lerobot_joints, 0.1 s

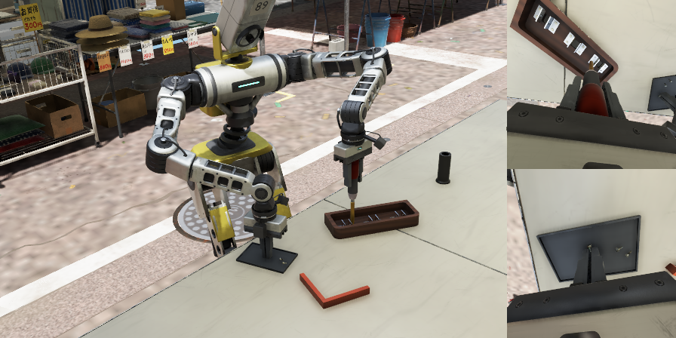R joints 74 34 -96 83 -102 74 -73, 484 -171 15, 0 0 -100, 82 57 0, 2. L joints 101 28 -109 87 -80 77 66, 495 120 164, 2 0 -100, 17 -99 0, 34. Torso joints 390. Base. Camera 1668 -807 930, -80 41 -43, 48 87 -6
{"right_j1.pos": 73.6, "right_j2.pos": 34.2, "right_j3.pos": -95.9, "right_j4.pos": 82.8, "right_j5.pos": -102.0, "right_j6.pos": 73.7, "right_j7.pos": -73.2, "right_grip.pos": 2, "left_j1.pos": 101.4, "left_j2.pos": 27.6, "left_j3.pos": -108.7, "left_j4.pos": 86.7, "left_j5.pos": -80.0, "left_j6.pos": 77.3, "left_j7.pos": 66.4, "left_grip.pos": 31, "t1.pos": 389.9, "forward.pos": 0.0, "left.pos": 0.0, "turn_left.pos": 0.0}

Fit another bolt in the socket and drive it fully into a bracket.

{"right_j1.pos": 74.4, "right_j2.pos": 34.8, "right_j3.pos": -94.9, "right_j4.pos": 83.7, "right_j5.pos": -100.5, "right_j6.pos": 74.6, "right_j7.pos": -73.0, "right_grip.pos": 4, "left_j1.pos": 100.8, "left_j2.pos": 27.4, "left_j3.pos": -108.8, "left_j4.pos": 86.3, "left_j5.pos": -80.0, "left_j6.pos": 77.1, "left_j7.pos": 66.2, "left_grip.pos": 22, "t1.pos": 389.8, "forward.pos": 0.0, "left.pos": 0.0, "turn_left.pos": 0.0}
